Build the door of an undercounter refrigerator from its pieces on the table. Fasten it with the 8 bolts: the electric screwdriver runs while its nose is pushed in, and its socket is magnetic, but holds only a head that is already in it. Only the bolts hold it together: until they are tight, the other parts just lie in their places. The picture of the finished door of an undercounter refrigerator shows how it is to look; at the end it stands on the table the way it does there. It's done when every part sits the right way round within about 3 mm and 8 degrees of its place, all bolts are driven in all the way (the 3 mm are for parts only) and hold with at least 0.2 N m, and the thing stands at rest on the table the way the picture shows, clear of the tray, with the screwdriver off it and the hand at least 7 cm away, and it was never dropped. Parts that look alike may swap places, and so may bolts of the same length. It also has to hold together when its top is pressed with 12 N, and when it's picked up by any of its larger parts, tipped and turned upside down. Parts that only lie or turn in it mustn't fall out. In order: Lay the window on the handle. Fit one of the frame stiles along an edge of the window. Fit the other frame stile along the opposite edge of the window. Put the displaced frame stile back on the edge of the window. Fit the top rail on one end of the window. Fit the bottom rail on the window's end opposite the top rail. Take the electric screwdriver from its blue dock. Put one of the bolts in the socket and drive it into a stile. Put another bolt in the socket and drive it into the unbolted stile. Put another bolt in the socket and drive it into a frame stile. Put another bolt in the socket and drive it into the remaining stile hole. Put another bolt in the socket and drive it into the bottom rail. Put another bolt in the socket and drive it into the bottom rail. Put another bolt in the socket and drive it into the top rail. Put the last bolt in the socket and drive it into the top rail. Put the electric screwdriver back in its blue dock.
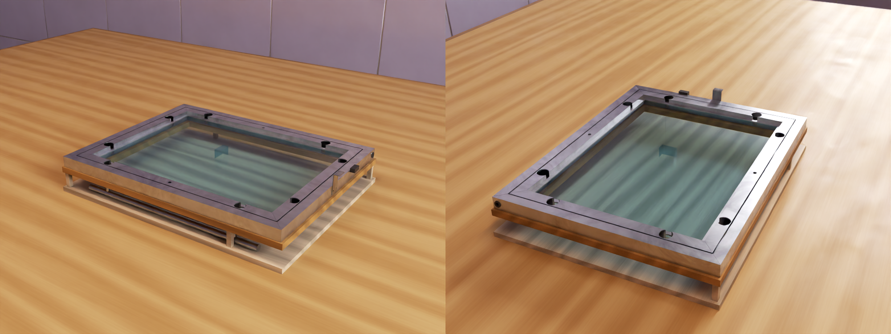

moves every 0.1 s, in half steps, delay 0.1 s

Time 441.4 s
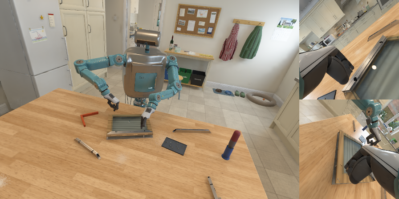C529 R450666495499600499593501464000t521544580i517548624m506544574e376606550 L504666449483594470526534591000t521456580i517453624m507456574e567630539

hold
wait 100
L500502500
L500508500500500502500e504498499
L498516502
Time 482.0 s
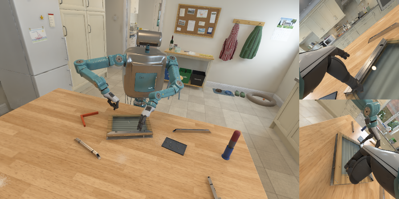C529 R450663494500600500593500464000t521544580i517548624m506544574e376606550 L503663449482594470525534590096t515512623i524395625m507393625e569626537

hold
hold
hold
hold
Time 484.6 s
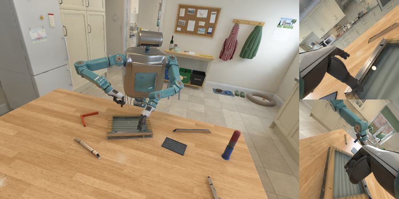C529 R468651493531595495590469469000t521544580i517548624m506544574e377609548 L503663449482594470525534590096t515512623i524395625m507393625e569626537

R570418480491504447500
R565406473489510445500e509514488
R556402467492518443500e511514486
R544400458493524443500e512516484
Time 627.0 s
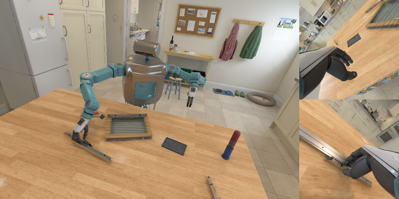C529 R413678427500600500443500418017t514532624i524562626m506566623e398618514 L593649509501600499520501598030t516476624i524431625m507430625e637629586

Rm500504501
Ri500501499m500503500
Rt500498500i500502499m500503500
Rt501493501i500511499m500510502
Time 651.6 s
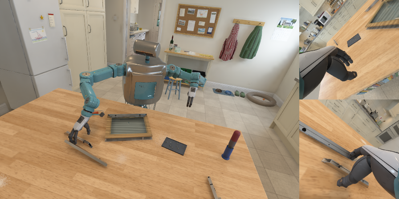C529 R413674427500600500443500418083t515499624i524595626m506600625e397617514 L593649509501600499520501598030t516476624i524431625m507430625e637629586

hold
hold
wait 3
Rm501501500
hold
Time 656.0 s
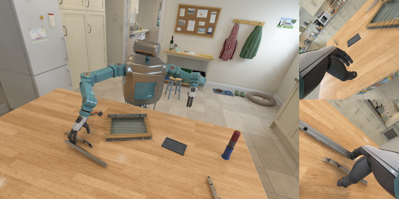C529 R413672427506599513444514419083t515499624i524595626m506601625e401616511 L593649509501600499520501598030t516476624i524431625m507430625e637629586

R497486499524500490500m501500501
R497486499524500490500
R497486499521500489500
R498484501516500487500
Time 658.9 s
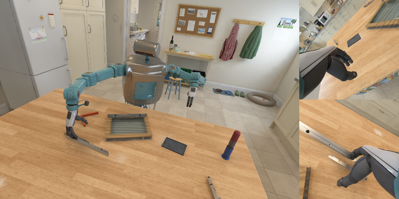C529 R412662430536589529456544422083t515499624i524595626m506600625e404613509 L593649509501600499520501598030t516476624i524431625m507430625e637629586

hold
Rm501500500
hold
hold
hold
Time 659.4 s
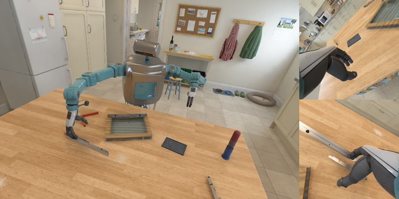C529 R412662430536589529456544422084t515499624i524595626m506601625e404613509 L593649509501600499520501598030t516476624i524431625m507430625e637629586

Rm501499500
hold
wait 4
Rm500499501
hold
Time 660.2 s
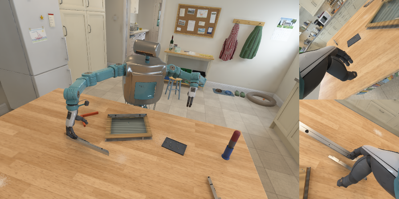C529 R412662430536589529456544422083t515499624i524595626m507600625e404613509 L593649509501600499520501598030t516476624i524431625m507430625e637629586

hold
hold
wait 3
Rm500500499
hold
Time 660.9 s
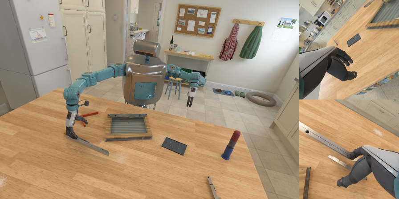C529 R412662430536589529456544422083t515499624i524595626m506600626e404613509 L593649509501600499520501598030t516476624i524431625m507430625e637629586

hold
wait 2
Rm501500500
hold
hold
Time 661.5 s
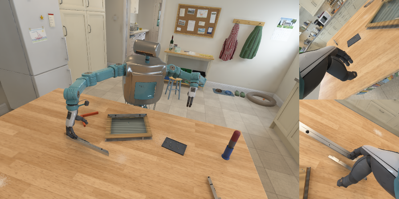C529 R412662430536589529456544422083t515499624i524595626m506600625e404613509 L593649509501600499520501598030t516476624i524431625m507430625e637629586

hold
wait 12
Rm500499501
hold
hold
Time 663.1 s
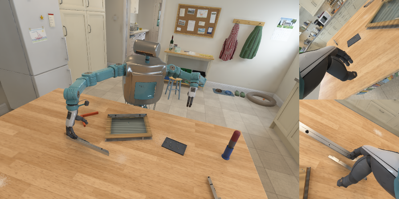C529 R412662430536589529456544422083t515499624i524595626m506600626e404613509 L593649509501600499520501598030t516476624i524431625m507430625e637629586

Rm501499500
hold
hold
Rm501500499
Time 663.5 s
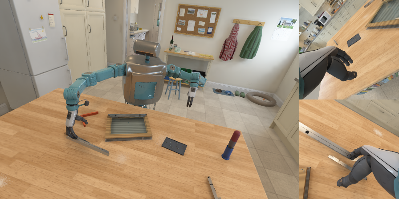C529 R412662430536589529456544422083t515499624i524595626m507600626e404613509 L593649509501600499520501598030t516476624i524431625m507430625e637629586

hold
Rm500500499
hold
hold
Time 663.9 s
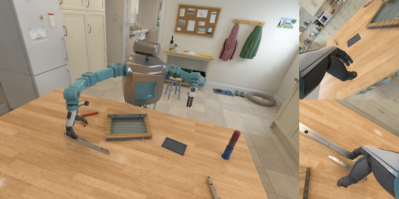C529 R412662430536589529456544422083t515499624i524595626m507600625e404613509 L593649509501600499520501598030t516476624i524431625m507430625e637629586

hold
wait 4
Rm501500501
hold
hold
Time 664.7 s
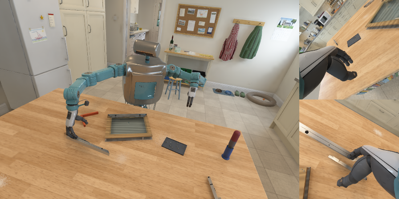C529 R412662430536589529456544422083t515499624i524595626m507601626e404613509 L593649509501600499520501598030t516476624i524431625m507430625e637629586

hold
hold
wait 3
Rm500500499
hold
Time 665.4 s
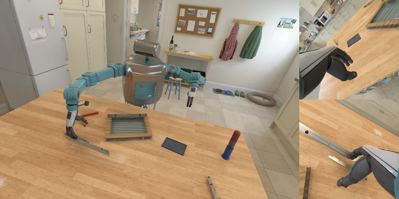C529 R412662430536589529456544422083t515499624i524595626m507600626e404613509 L593649509501600499520501598030t516476624i524431625m507430625e637629586

hold
Rm500499500
hold
hold
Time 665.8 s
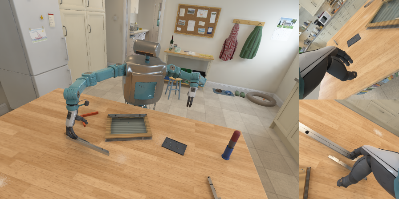C529 R412662430536589529456544422083t515499624i524595626m506600625e404613509 L593649509501600499520501598030t516476624i524431625m507430625e637629586

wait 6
E502499
E519497
E547494
Rm501500500 E576492
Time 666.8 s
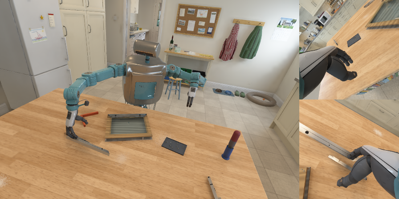C529 R412662430536589529456544422083t515499624i524595626m506600625e404613509 L593649509501600499520501598030t516476624i524431625m507430625e637629586

E589490
E580491
E552494
hold
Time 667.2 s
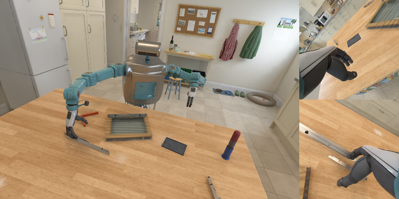C529 R412662430536589529456544422083t515499624i524595626m507600625e404613509 L593649509501600499520501598030t516476624i524431625m507430625e637629586

hold
hold
hold
hold
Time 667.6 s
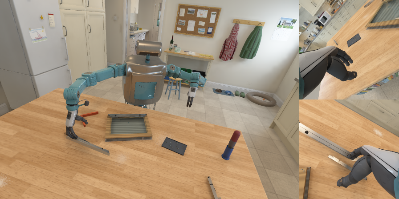C529 R412662430536589529456544422083t515499624i524595626m507600625e404613509 L593649509501600499520501598030t516476624i524431625m507430625e637629586

hold
hold
hold
Rm500499501
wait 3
Lt500501500i500499500m500499500
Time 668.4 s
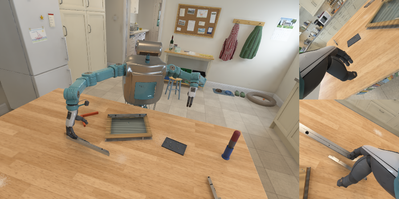C529 R412662430536589529456544422083t515499624i524595626m506600626e404613509 L593649509501600499520501598030t516476624i524431625m507430625e637629586

R500496500 L504500498498498500500
R500492500m501500499 L506500494496496498500
R500486500 L512500489494492498500
R500480500 L517498483492488498500
R502472500e504480498 L523498477488482498500
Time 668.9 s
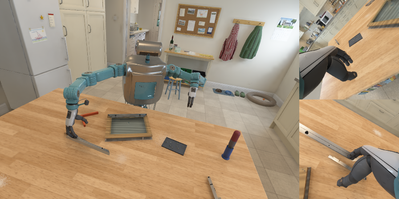C529 R412660430536589529456544422083t515499624i524595626m507600625e404612509 L595649507502600496516504599032t515476624i524430625m507429625e637629587

R506466500 L527500471484478495500
R514464505502500498500 L533500465480474493500
R524466509 L536502459478472493500
R535468513502498498500 L538502456478470495500
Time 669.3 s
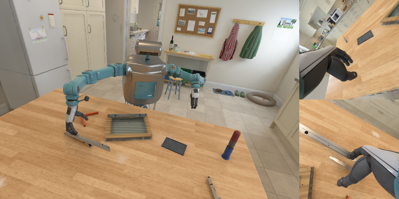C529 R414653431537588530456545422083t515499624i524595626m507600625e405608509 L601649500507599485499516599032t515476624i524430625m507429625e636631587

R545470520502498496500 L538502458478470495500
R555476524504498496500 L536498459476470493500
R561484529506496496500 L534496459474472493500
R567488531506496494500 L530494461472476493500
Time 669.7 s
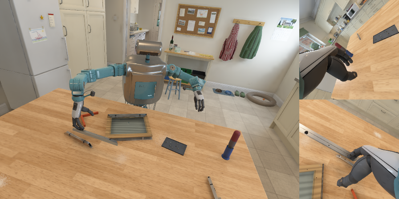C529 R424647435538587532458547422083t515499624i524595626m507600625e403607510 L609649490516594471479532592032t515476624i524430625m507429625e634635584

R567488529504496494500 L526490463470480493500
R567488529504496494500e500494500 L521486467468484491500
R571488531506498494500 L519484469466486491500
R573488533506498494500 L517482471464488491500
